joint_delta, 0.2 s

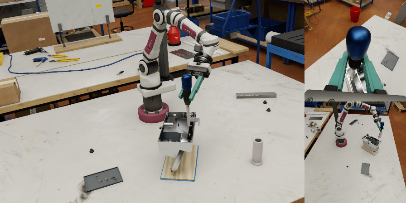R joints -17 23 89 -85 76 -100, 513 -47 344, 47 -70 -53, -83 -56 0, 30. Camera 1382 -471 818, -85 29 -45, 37 92 -10

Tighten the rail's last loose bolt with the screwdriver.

R499503507497495512470
